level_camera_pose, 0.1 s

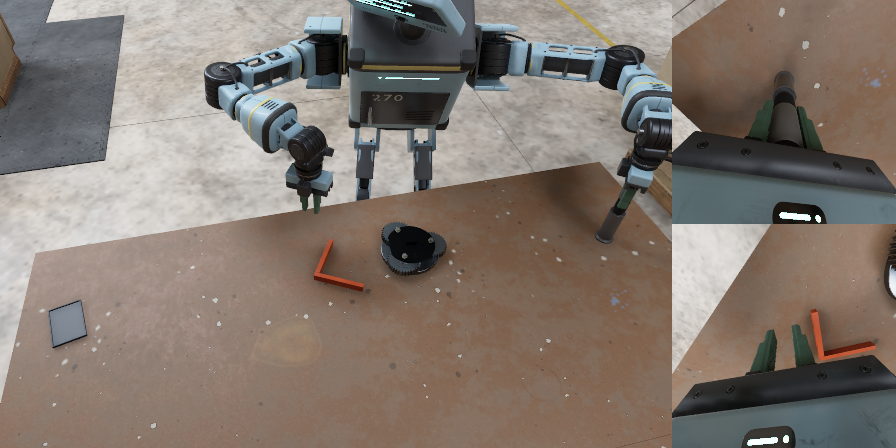R -74 965 971, 0 100 0, 94 0 -35, 23. L 738 931 960, 0 100 0, -42 0 -91, 31. Base. Camera 1078, -1 73 69, 100 1 0
R482741493500600500594500465023 L685733490500600500458500409031 B500500500

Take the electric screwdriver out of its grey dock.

L684730490500600499458499409019
